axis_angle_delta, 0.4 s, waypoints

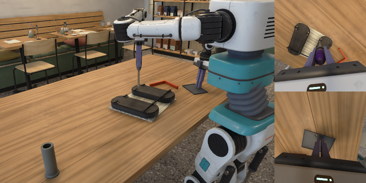R 410 -179 26, 1 14 -99, -100 9 0, 6. L 520 205 205, 0 1 -100, 87 -50 0, 32. Base. Camera -483 880 565, 76 -51 -40, -55 -83 0

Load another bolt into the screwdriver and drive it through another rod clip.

right position: -0.5 0.8 0.0; rotation: 0.00 0.00 1.00 16.8; gripper: 0.0
left position: 0.0 0.0 0.1; gripper: 0.0
base: 0.0 0.0 0.0
